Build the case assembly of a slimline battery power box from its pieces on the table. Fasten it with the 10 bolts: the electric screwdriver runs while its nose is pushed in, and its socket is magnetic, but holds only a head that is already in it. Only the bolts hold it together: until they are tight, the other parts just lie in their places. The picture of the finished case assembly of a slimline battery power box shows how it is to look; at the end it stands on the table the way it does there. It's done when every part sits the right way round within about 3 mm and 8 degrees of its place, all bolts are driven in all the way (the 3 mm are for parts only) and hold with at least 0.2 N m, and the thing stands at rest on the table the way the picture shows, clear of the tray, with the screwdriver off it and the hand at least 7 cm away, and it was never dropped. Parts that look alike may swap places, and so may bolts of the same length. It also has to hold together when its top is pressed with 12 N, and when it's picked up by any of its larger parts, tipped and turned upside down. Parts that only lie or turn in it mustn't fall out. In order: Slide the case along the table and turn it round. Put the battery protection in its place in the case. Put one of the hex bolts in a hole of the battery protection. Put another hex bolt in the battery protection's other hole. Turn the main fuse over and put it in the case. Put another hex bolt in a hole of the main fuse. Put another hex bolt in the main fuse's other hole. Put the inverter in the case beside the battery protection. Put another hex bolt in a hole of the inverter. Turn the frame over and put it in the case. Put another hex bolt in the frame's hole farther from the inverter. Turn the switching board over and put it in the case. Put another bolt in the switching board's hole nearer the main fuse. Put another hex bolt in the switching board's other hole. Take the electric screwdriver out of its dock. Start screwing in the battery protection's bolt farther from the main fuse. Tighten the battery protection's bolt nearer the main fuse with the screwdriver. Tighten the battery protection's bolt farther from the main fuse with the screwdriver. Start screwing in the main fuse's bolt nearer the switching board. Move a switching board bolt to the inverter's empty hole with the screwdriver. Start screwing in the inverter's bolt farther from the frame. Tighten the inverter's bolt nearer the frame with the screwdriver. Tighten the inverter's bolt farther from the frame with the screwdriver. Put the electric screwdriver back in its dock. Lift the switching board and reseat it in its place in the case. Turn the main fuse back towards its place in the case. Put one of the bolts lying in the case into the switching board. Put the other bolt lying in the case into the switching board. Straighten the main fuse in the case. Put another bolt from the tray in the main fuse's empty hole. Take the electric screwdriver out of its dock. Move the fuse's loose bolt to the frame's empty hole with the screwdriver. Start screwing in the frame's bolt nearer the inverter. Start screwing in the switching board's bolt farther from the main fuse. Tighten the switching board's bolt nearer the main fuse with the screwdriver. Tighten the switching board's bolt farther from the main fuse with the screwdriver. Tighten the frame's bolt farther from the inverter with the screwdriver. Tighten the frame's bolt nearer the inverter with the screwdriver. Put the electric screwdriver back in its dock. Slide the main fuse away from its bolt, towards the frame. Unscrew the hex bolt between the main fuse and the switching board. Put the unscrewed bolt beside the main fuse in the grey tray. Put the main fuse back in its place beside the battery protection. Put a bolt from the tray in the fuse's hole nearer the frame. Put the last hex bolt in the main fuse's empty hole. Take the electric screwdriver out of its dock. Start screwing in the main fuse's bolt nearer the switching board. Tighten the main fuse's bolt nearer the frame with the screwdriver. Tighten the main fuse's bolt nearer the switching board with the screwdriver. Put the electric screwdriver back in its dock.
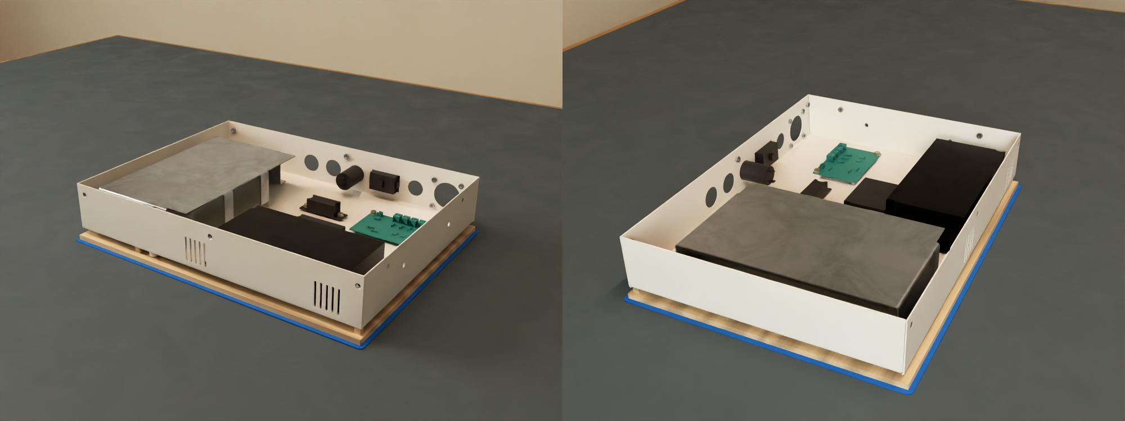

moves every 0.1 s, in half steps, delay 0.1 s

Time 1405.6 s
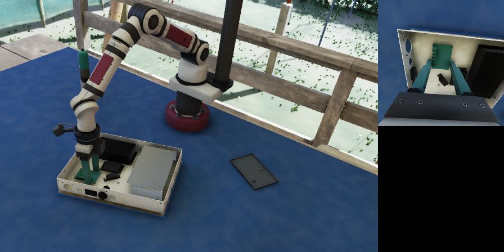C536 R446691439501600500519499598045

hold
hold
hold
hold
hold
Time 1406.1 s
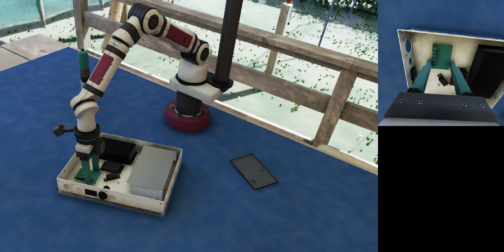C536 R446691439501600500519499598045

hold
hold
hold
hold
R502500501
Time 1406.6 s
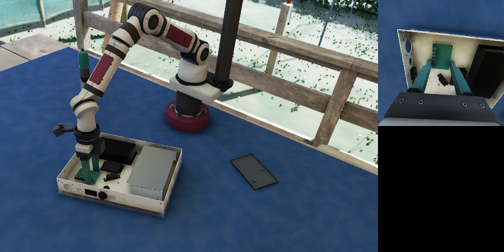C536 R446691439501600500519499598045

hold
hold
hold
hold
hold
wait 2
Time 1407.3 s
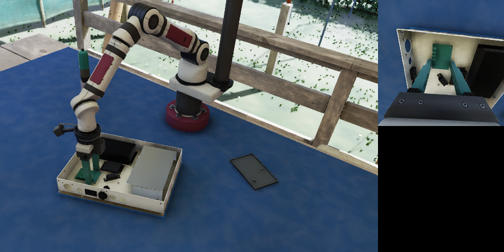C536 R447691439501600500519499598045

hold
hold
hold
hold
hold
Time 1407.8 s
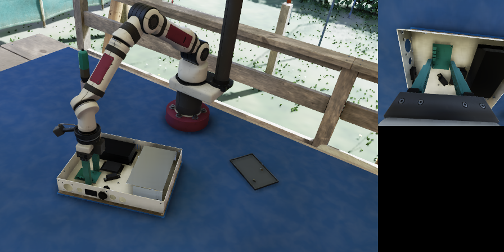C536 R447691439501600500519499598045

hold
hold
hold
hold
hold
R500500500500500500514
R500500500500500500508
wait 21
R500500500500500500493
hold
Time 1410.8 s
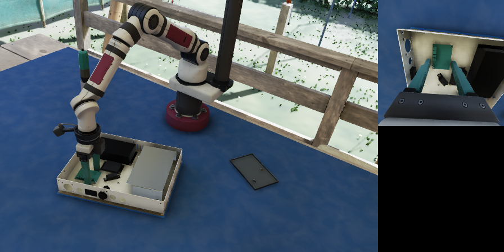C536 R447691439501600501519499598053

R500500500500500500493
R500500500500500500493
hold
R500500500500500500493
R500500500500500500504
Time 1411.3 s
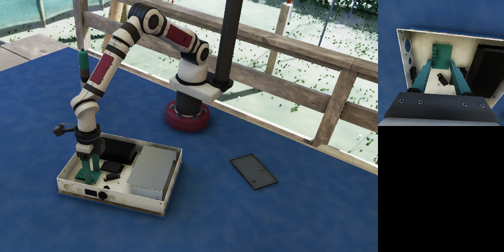C536 R447691439501600501519499598045

hold
hold
hold
hold
hold
